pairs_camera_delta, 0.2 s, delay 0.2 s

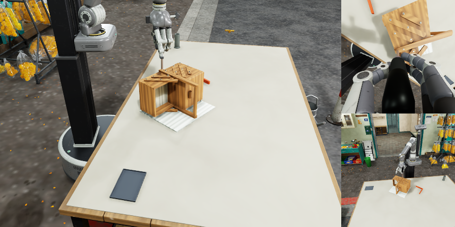R -52 -320 1469, -1 84 54, 42 50 -76, 19, tips 0 -24 175, 30 15 178, 0 19 177, -30 95 176. Base. Camera 855, 0 -84 -55

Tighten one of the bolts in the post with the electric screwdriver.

position x=+0 y=+4 z=+2 rotation rx=+0.1 ry=+0.0 rz=+0.0 grip=-15 thumb thumb_x=+0 thumb_y=+22 thumb_z=-10 index index_x=+0 index_y=-17 index_z=-7 middle middle_x=+0 middle_y=-16 middle_z=-6 ring ring_x=+0 ring_y=+0 ring_z=+0 | base forward=+0 left=+0 turn_left=+0.0
